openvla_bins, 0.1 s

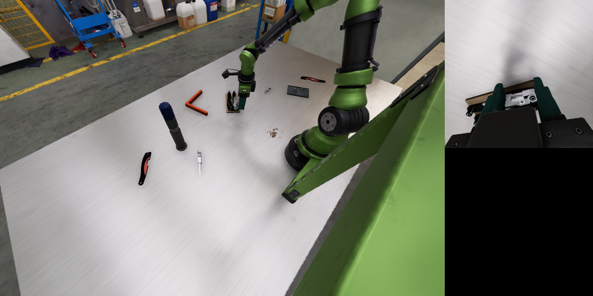R 95 -221 727, -2 53 84, -11 84 -53, 47. Camera 532, 0 -54 -84

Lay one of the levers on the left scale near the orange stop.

128 129 129 128 128 128 101
